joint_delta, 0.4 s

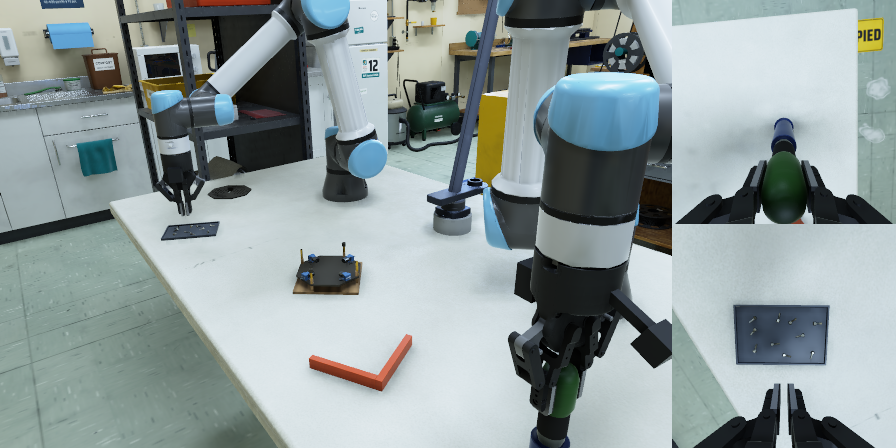R joints -12 14 113 127 90 -75, 590 -399 856, 0 -1 -100, -89 45 -1, 7. L joints -41 5 109 114 90 44, 523 644 947, 0 0 -100, 100 -9 0, 36. Camera 917 860 1295, -50 -78 -38, -83 55 -5

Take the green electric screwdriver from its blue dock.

R500500500501500499501 L500492485477500500490
